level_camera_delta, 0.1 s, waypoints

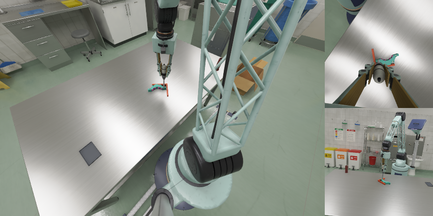R 12 492 633, 0 100 4, -97 -1 25, 34. Base. Head -30 56. Camera 666, 0 83 56, 100 0 0

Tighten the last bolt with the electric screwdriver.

R500506500501500500466 B500501500 E502500
